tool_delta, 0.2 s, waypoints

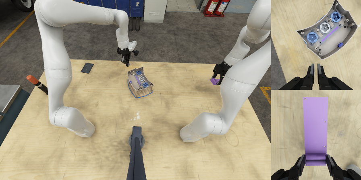R 555 642 464, -3 99 -16, 11 -15 -98, 53. L -59 640 613, 10 99 -12, -33 -8 -94, 8. Camera 810, 0 86 51, 100 0 0

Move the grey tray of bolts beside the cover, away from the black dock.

R462475494501500482487 L459490493500499482540
